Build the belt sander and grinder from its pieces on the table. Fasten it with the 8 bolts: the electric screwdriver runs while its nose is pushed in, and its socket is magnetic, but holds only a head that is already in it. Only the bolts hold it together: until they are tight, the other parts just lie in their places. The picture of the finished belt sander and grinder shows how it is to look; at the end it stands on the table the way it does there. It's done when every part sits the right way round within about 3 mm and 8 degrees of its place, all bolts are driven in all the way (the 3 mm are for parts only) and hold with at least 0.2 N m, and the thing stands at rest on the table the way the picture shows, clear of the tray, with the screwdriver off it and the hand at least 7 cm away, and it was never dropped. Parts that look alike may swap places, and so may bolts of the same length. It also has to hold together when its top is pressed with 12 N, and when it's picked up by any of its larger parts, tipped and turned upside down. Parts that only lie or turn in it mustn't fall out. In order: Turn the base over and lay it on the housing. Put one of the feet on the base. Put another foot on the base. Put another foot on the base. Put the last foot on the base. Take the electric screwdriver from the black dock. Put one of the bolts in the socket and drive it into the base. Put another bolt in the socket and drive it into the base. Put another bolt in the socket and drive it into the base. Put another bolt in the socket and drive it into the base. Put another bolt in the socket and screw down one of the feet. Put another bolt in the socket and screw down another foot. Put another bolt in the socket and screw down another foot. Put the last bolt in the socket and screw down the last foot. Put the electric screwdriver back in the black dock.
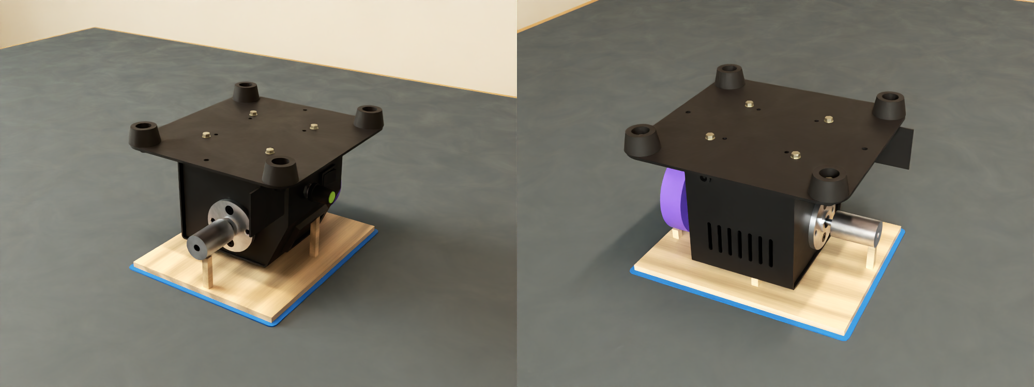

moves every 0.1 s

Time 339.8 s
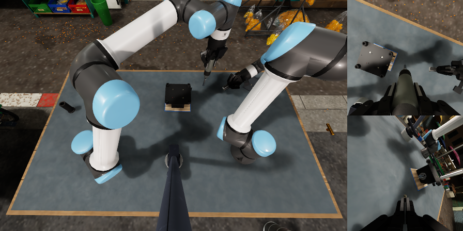C565 R586686392421550465440426531002 L546628387500600500593499536035

R487497498484508501500 L507500500500490500500
R487497498483507501500 L507499500500490500500
R486497498483507501500 L508500501500490500500
R487498498483507501500 L508500501500490500500
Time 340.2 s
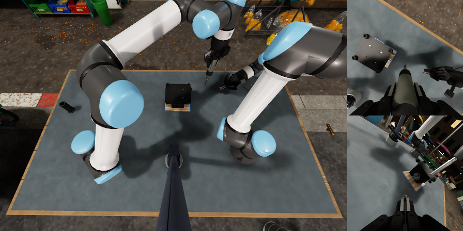C565 R579684391416539463446439558002 L550629387500600500585500552035

R487498498483507501500 L508500501500490500500
R486497498482506501500 L508499501500489499500
R486497498482505501500 L508499501500489500500
R486498498482505501500 L508499500500490500500
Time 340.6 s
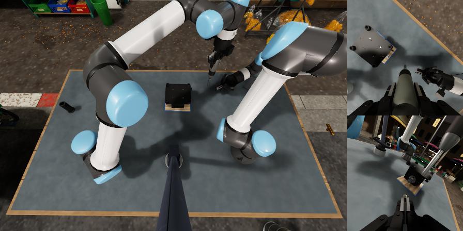C565 R573683390412528462453456577002 L553629388500600500576500565035

R486498498483505500500 L508500500500490500500
R486498499482504500500 L508500501501490500500
R486498499482504501500 L508500501500490500500
R486498498482504501500 L508500500500490500500
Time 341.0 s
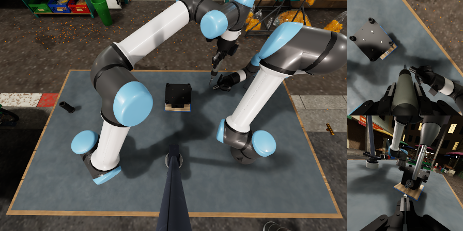C565 R567682390410518461458479588002 L557629388500600500565500576035

R486497498483504501500 L507501501500490500500
R488497498485504500500 L506502501500492500500
R492498498489503500500 L504502501500495500500
R496499499494502500500 L503504500500497500500
